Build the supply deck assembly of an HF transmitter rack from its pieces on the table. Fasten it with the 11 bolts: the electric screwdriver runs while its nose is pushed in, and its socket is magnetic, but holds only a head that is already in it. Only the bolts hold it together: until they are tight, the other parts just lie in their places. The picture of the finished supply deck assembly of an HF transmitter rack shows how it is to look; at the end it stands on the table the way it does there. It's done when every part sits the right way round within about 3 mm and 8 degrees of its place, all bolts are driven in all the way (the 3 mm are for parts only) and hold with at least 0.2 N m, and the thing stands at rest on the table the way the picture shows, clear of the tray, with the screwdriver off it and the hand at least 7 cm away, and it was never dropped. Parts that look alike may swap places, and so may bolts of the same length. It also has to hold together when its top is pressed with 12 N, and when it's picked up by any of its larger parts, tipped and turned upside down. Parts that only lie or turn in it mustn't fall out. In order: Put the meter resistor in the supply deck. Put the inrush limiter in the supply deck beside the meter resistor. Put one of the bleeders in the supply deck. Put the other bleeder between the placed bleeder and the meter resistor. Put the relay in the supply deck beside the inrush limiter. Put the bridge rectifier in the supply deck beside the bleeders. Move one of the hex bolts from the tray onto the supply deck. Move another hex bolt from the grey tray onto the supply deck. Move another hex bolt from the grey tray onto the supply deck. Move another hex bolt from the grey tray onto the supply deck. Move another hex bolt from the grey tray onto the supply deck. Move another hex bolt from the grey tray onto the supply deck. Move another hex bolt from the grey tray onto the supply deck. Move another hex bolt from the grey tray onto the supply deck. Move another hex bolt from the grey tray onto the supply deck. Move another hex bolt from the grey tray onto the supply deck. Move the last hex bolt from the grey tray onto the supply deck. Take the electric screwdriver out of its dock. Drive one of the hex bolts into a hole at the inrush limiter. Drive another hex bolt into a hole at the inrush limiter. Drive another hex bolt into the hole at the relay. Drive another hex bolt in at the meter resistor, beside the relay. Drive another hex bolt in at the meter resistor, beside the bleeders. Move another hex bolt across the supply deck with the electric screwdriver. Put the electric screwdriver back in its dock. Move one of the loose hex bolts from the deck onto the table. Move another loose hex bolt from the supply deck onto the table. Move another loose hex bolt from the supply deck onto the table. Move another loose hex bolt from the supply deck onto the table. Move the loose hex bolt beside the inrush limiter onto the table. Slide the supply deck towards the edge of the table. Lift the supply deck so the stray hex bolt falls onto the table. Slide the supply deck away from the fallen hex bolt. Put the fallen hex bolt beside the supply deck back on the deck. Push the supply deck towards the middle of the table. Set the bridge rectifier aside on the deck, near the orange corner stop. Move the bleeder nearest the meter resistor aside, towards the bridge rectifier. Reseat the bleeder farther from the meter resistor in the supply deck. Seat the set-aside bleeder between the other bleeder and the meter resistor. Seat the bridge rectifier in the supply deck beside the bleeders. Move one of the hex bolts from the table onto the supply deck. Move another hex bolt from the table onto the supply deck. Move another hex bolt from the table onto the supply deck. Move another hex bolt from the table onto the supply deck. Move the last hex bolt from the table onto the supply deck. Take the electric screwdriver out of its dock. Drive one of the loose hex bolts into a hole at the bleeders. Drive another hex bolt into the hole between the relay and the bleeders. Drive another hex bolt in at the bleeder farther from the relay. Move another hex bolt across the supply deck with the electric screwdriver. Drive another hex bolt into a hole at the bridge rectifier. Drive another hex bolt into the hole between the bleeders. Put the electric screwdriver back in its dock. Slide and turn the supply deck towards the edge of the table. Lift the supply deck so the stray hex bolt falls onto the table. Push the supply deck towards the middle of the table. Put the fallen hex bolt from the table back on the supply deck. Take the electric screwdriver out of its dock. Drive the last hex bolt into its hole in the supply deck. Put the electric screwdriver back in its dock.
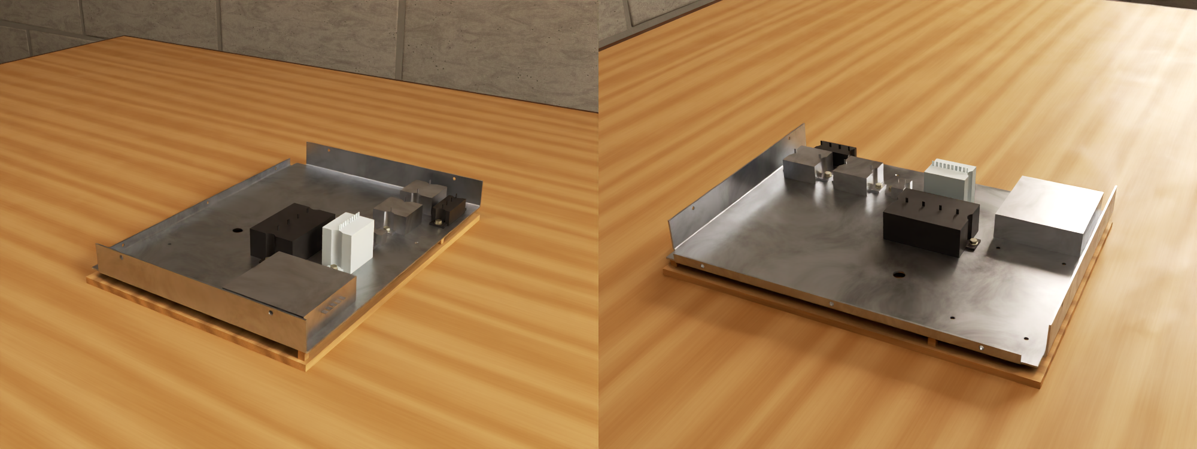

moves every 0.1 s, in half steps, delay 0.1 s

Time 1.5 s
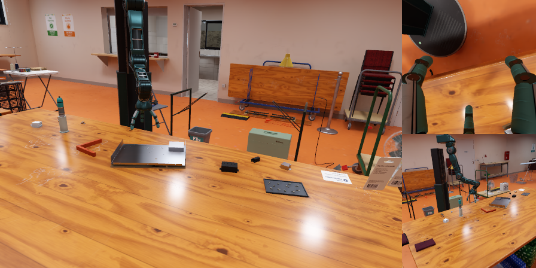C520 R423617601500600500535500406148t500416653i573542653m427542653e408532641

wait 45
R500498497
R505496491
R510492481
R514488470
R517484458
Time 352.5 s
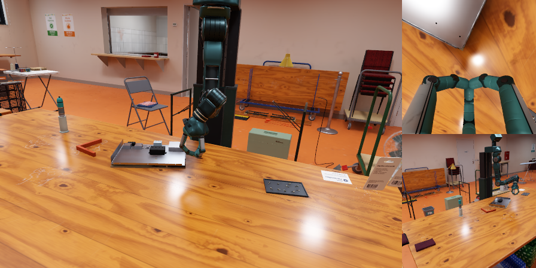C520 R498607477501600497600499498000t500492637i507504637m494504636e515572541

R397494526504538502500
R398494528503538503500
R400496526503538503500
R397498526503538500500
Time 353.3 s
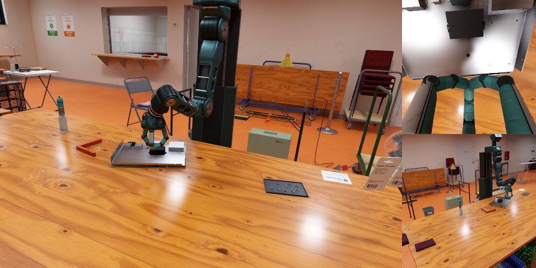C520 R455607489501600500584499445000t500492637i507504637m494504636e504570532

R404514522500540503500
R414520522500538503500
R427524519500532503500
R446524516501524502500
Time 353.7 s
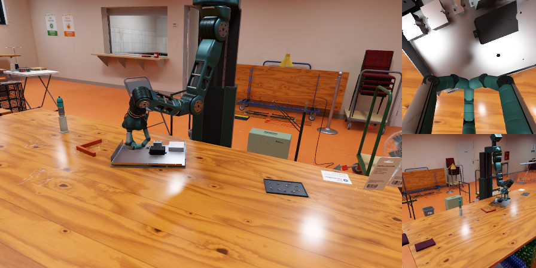C520 R435610495501600500564499424000t500492637i507504637m494504636e492566527

R463518512501516502500
R480514507501508502500
R493510501
hold
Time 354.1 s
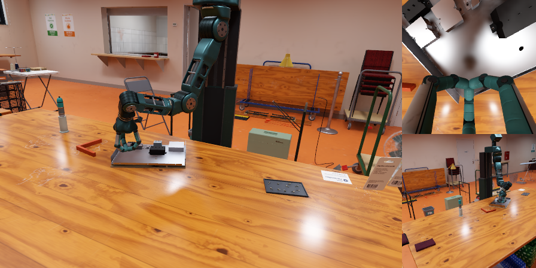C520 R426614497501600500554500416000t500492637i507504637m494504636e486563525

R500500500
hold
hold
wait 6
R500504500
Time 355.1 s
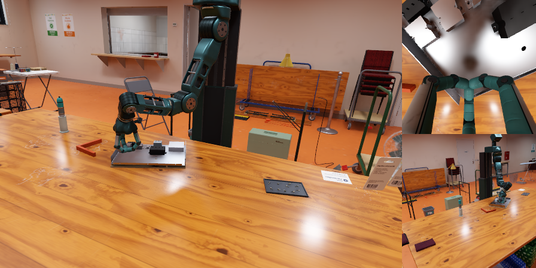C520 R426615497500600501554500416000t500492637i507504637m494504636e486563525

R501508502
R501514502
R501522504500502500500
R500526503
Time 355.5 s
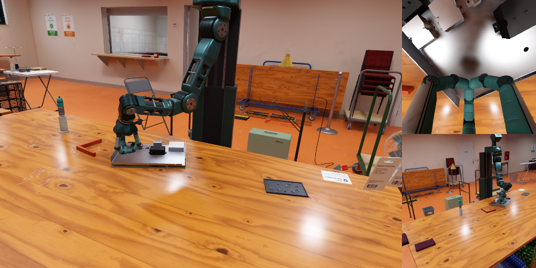C520 R426617498500600501554500416000t500492637i507504637m494504636e486563525

R500528503
R498522501
R498514501
R500506500
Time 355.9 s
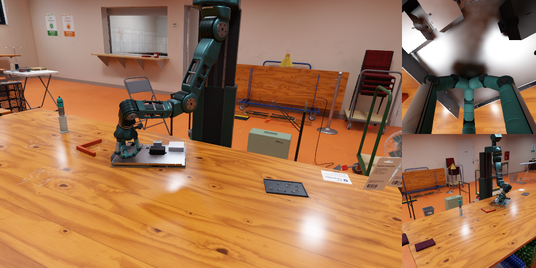C520 R426622498500600501554500416000t500492637i507504637m494504636e487564525

R500504500m503498497
Rt500502499i498499498m501499499
Rt500499500i501500500m499500500
Rm499501500
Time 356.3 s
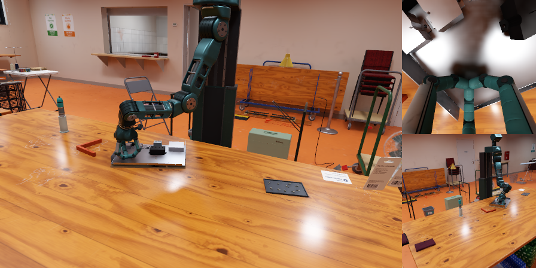C520 R426623498500600501553500416000t500492637i507504637m493504637e486564525

Rt500498500i502501500m498501500
Rt500497500i503502500m497502500
Rt500495500i505503500m496502500
Rt500492500i507504500m495503500
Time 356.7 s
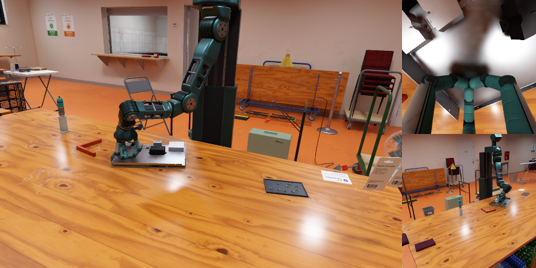C520 R426623498500600501553500416005t500489636i509505636m491505636e486564525

Rt500493500i505503500
Ri502501500
Rt500501500
hold
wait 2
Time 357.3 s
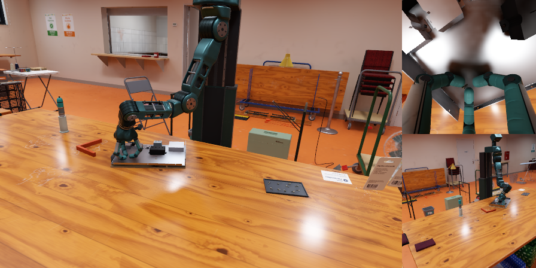C520 R426623498500600501553500416016t500484636i514508636m487508636e486564525

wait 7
R500496500
R502486499
R502474499
R503462497
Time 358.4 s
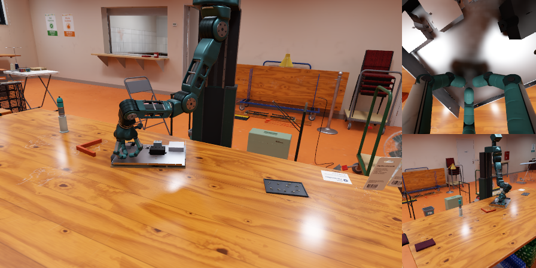C520 R426621498500600501553500416015t500484636i514508636m487508636e487564525

R505452496500498500500
R513448494500494500500
R529456491500488500500
R551466486500480500500
